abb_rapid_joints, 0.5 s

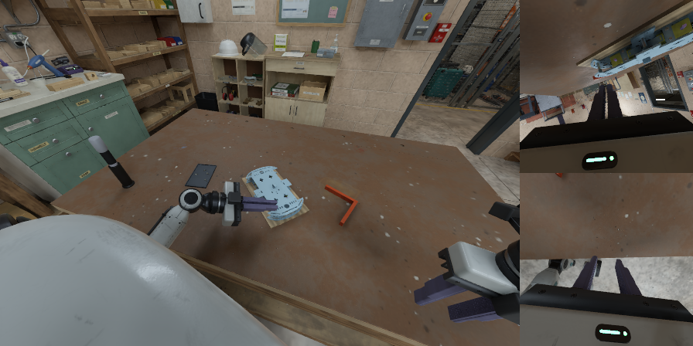R joints 105 51 -108 120 -85 80 62, 386 -204 143, 0 0 -100, 9 -100 0, 44. L joints -14 18 15 113 82 -60 103, 458 199 80, 65 -69 -31, 76 61 22, 6. Torso joints 342. Base. Head 33 43. Camera 140 45 557, 61 40 -68, 54 -84 0
T_ROB_R: MoveAbsJ [104.7,50.8,-108.2,120.3,-85.3,79.8,62.5], vmax, fine, tool0;
T_ROB_R: g_MoveTo 44.1;
T_ROB_L: MoveAbsJ [-14.4,17.5,14.6,113.0,81.5,-60.3,102.8], vmax, fine, tool0;
T_ROB_L: g_MoveTo 6.0;
Set_torso [342.2];
Set_base [0.0,0.0,0.0];
Set_head [33.0,43.0];

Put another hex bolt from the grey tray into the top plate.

T_ROB_L: MoveAbsJ [-14.4,17.0,14.2,111.3,82.0,-60.0,101.2], vmax, fine, tool0;
T_ROB_L: g_MoveTo 0.2;
